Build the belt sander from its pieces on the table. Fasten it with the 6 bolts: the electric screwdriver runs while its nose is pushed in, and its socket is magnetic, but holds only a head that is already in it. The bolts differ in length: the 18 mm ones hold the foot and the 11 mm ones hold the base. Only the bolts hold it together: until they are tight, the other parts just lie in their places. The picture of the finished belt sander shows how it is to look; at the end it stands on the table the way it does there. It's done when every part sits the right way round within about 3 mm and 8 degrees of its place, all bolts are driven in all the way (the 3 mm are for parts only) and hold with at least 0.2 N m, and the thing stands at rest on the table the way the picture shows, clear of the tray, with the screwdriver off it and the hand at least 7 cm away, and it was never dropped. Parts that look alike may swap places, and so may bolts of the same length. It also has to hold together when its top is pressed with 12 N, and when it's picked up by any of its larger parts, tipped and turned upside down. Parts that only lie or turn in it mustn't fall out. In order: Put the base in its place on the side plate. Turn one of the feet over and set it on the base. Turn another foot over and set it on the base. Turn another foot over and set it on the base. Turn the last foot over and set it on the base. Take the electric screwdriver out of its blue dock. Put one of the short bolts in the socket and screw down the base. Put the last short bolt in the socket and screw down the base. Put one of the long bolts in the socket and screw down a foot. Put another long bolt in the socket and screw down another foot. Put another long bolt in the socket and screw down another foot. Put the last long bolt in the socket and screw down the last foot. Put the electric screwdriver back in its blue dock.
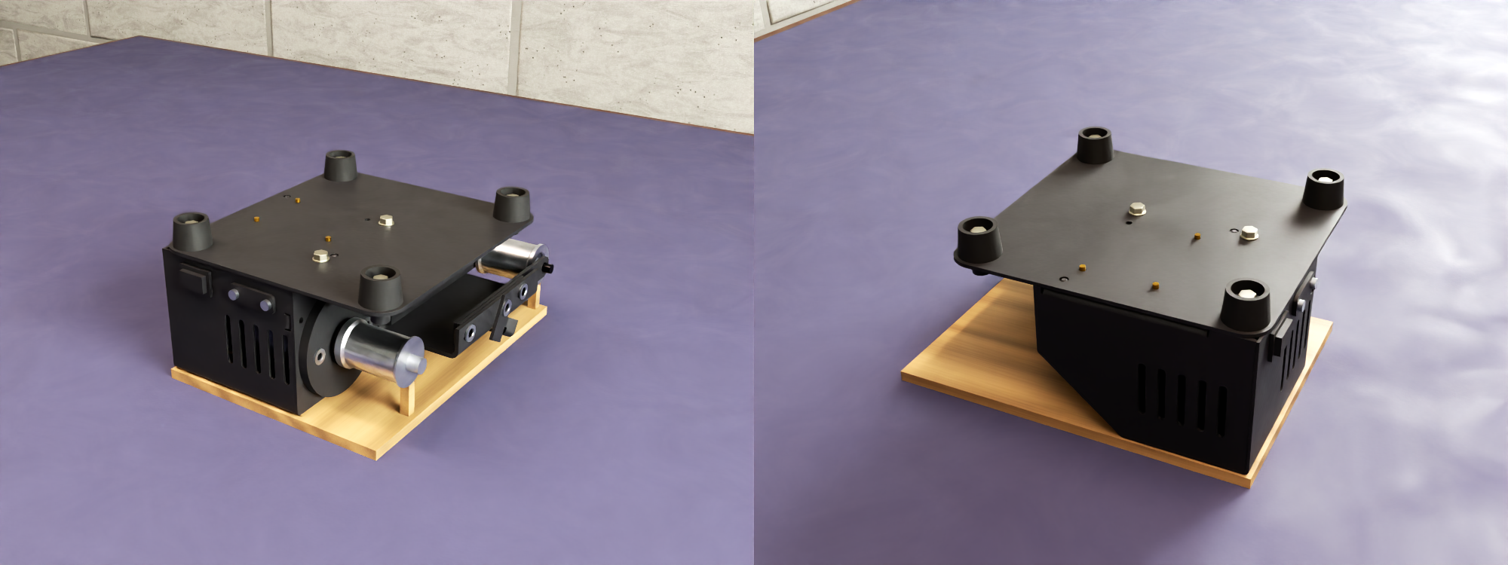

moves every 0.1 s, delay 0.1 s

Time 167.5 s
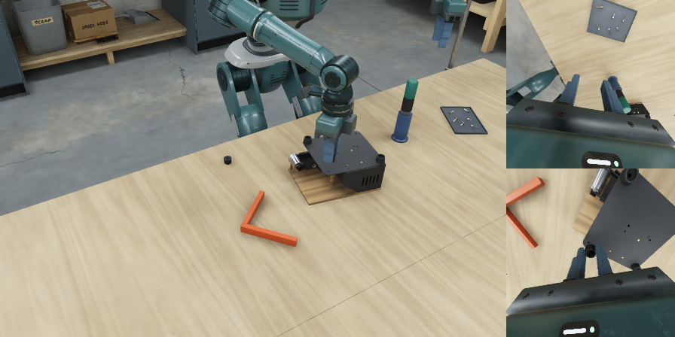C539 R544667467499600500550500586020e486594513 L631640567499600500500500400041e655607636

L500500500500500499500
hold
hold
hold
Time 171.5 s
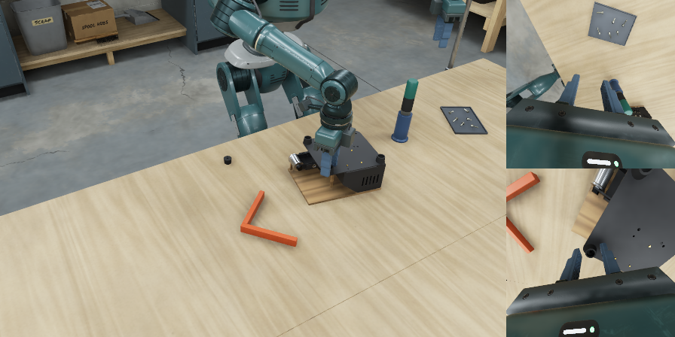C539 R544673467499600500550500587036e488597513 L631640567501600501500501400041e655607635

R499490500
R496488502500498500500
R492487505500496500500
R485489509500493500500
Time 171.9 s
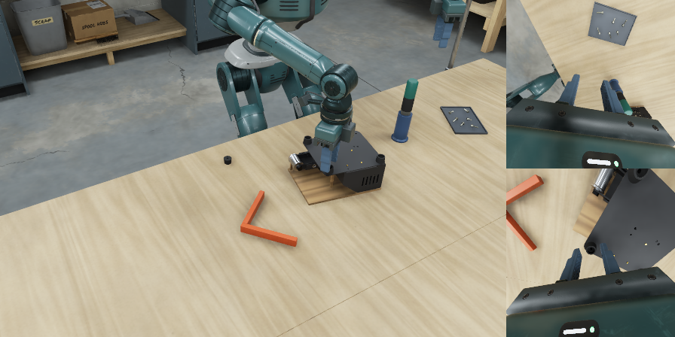C539 R543669468499600500548500588036e484594513 L631640567501600501500501400041e655607635

R478492513500490500500
R470496518500487500500
R464499522500484500500
R460502524501482500500e451504507
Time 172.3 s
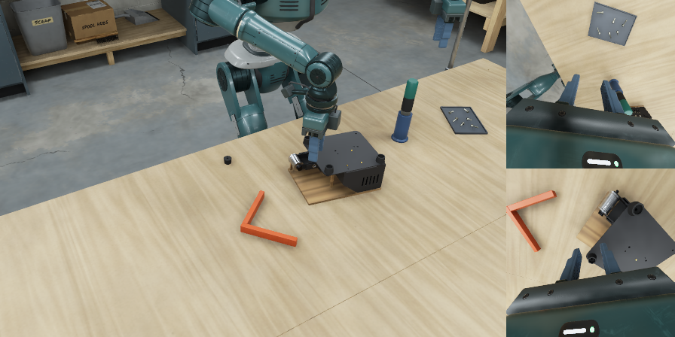C539 R533666474500600499533501594036e468591515 L631640567501600501500501400041e655607635

R458504525501481501500
R458504524500481501500
R458503523500481500500
R458506523501481500500e454517518
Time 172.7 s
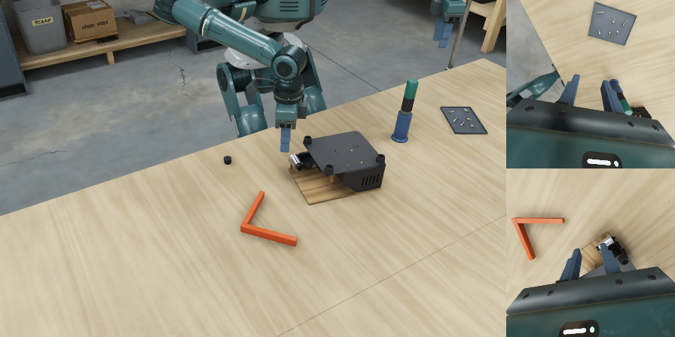C539 R515667485500600499505501600036e447594520 L631640567501600501500501400041e655607635

R459508523501481501504
R460512522501481501500
R463516522501482500506
R466521521501483500500
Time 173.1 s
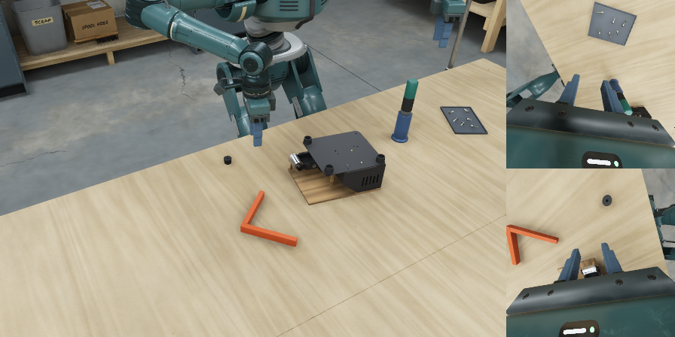C539 R498671496500600499476501597044e429601530 L631640567501600501500501400041e655607635

R469524518500483500500
R475524513500486500500
R481522510500489501500
R489516507500493501500
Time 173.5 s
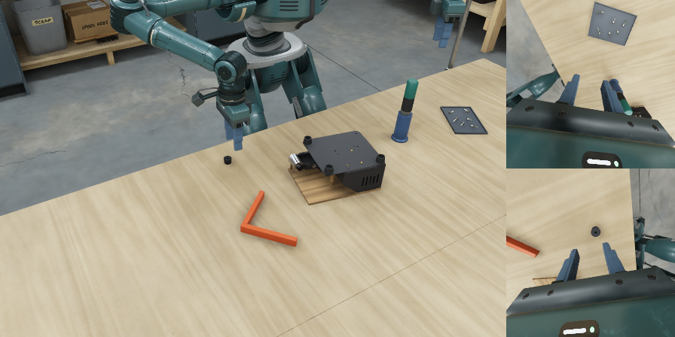C539 R485681503500600499455501589045e420607539 L631640567501600501500501400041e655607635

R495511504501496500500
R497506502
R499502501500500500500
hold
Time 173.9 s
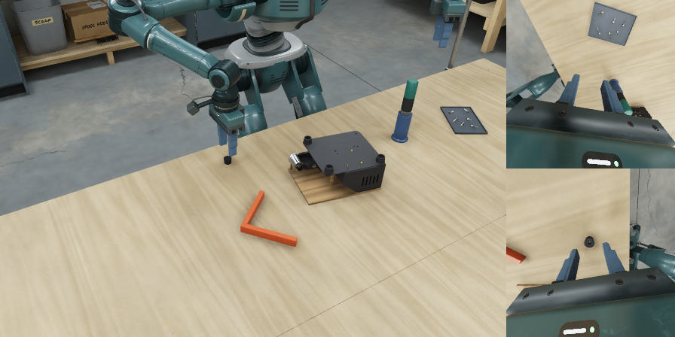C539 R483686505500600500450500586045e420608540 L631640567501600501500501400041e655607635

hold
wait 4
R500502499
R500504499
R500507499e501505499
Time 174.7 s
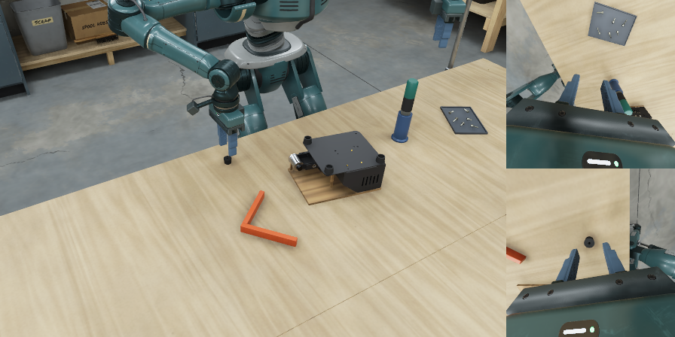C539 R483686504500600499450501587045e420608539 L631640567501600501500501400041e655607635

R499511498 Le500498500
R499513498e503503497
R500513498 Le500497500
R500512499e502505498
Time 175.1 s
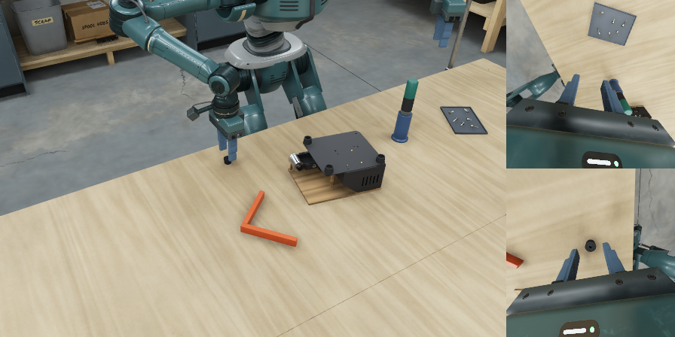C539 R483691504500600500450500587045e421609538 L631640567501600501500501400041e655607635

R500507500 Le500498500
R499505501e500504501
Le500497500
Re499504501
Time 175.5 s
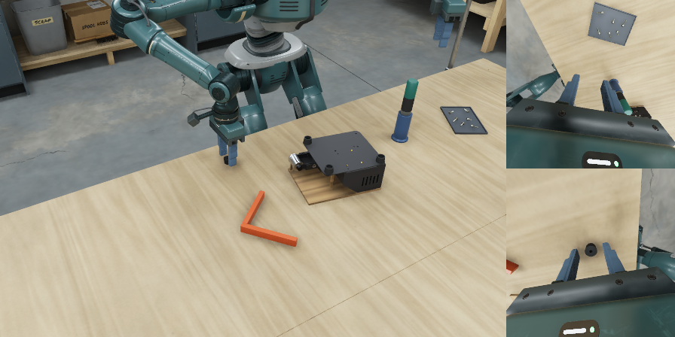C539 R483694504500600499450500587045e422609537 L631640567501600501500501400041e655607635

Le500497500
R500500500500500500460e499504501
R501499499500500500460 Le500497500
R499501501501500500461e499504501
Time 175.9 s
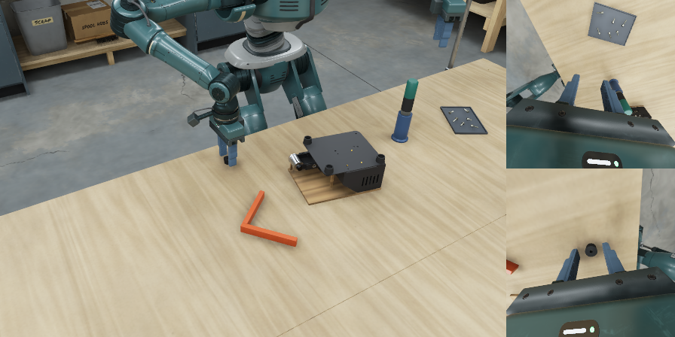C539 R483694504500600499450501587035e422609537 L631640567501600501500501400041e655607635

R500500500 Le500497500
R499501501500500500500e499504502
Le500497500
Re499504501
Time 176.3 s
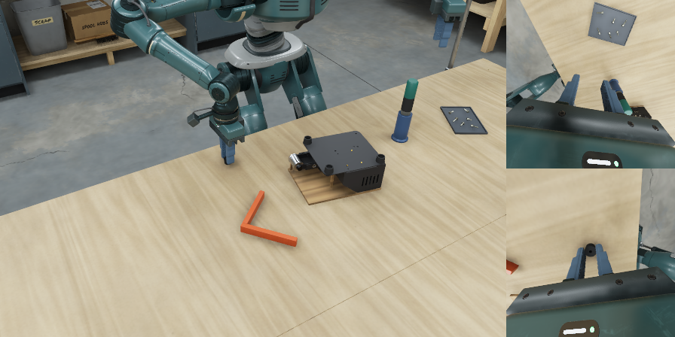C539 R483693504500600499450501587021e422609537 L631640567501600501500501400041e655607635

Le500498500
R500501500e499504501
Le500497500
Re499503501
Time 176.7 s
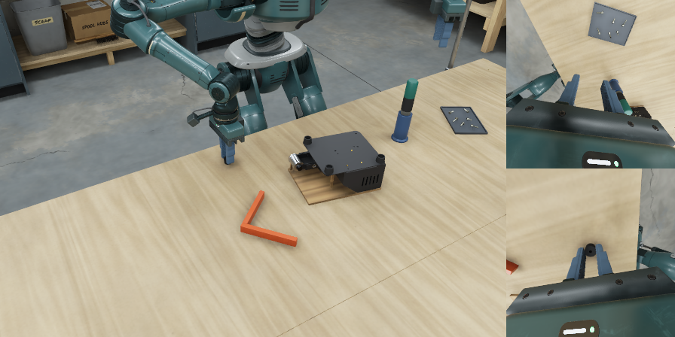C539 R483693504500600500450500587021e422609537 L631640567501600501500501400041e655607635

hold
hold
hold
hold
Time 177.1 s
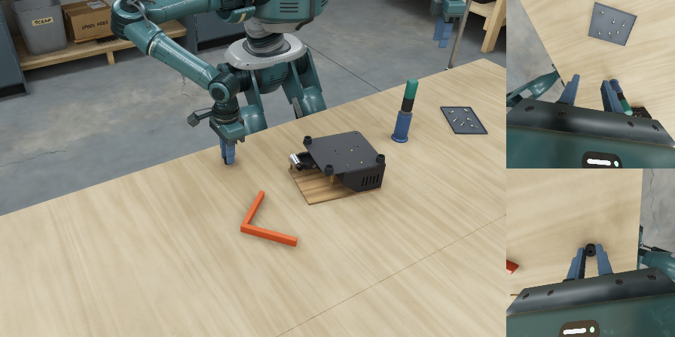C539 R483693503500600499450501587021e422610537 L631640567501600501500501400041e655607635

hold
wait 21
R500500500 L499500499500500501500
R500498501 L496500497499501503500e500498502
R501493501e498500502 L492500494496503507504
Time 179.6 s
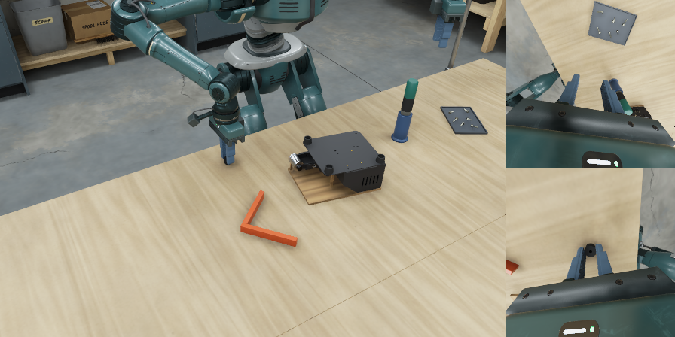C539 R483693504500600500450500587021e421610538 L631640567499600500499500400041e655607635

R504486502501501498500 L486499492493504511500
R510482504502501496500 L481499489490505514500
R517480507505502493500 L475501486487507518500
R527477509507504490500 L471499483485508521500
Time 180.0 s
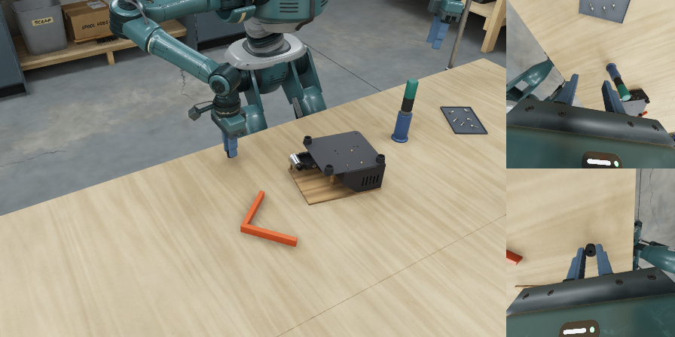C539 R487686505506600503452500588021e420609539 L622640562477597487493485401045e656609638

R536476512509506487500 L469498482484509521500
R543475514511506484500 L468497482482508522500
R546475516513507482500 L469496482481507522500
R548475517514507481500 L470496483480507521500
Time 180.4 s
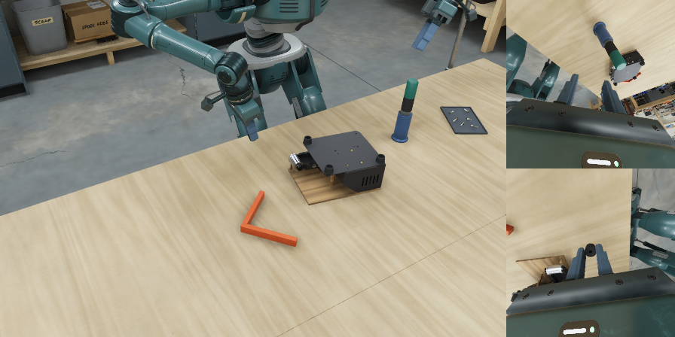C539 R504675511529594517460496591021e423608536 L609638554446578469490458410045e656617642

R549475516514507482500 L471496482480507520500
R548474516515507482500 L471495483479506521500
R546474517515506482500e512497489 L471495484479505521500
R546473518516506483500 L471494485479504520500
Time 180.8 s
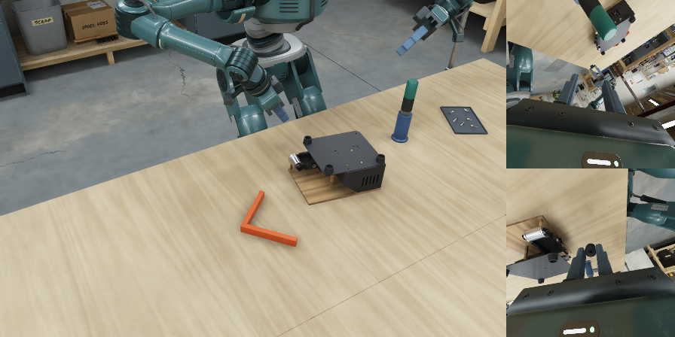C539 R525664518554578532467486593021e428607532 L596636547423546456500431428045e654627644

R547473517516505483500 L473494485479503519500
R547473516516505483500 L476495486481502517500
R546471517516505483500 L481495488484501514500
R545469517517504483500 L485496492488501511500
